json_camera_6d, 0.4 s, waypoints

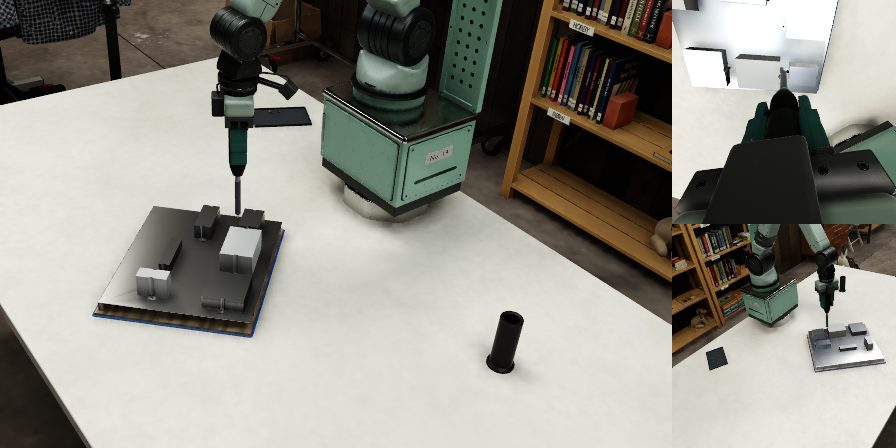R -176 -129 1395, -7 82 57, -14 -57 81, 33. Camera 1687, 7 -82 -57
{"arm": {"position": [-0.176, -0.129, 1.395], "rotation": [-0.988, 0.018, -0.153, -0.136, -0.570, 0.811], "gripper": 0.033}}

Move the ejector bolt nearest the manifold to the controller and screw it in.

{"arm": {"position": [-0.161, -0.122, 1.401], "rotation": [-0.958, -0.213, 0.194, 0.280, -0.528, 0.802], "gripper": 0.000}}
